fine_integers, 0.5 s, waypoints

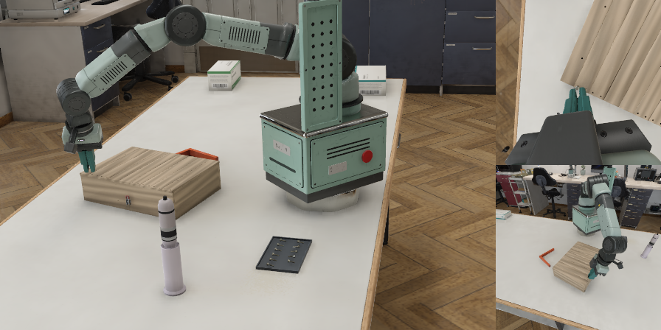R 332 523 115, 28 -14 -95, -44 -90 0, 6. Camera -1368 1002 772, 81 -46 -37, -51 -86 -5
33220,52294,11463,29483,-6847,4815,585

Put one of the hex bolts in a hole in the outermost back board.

33498,51834,12960,29883,-7270,3075,4
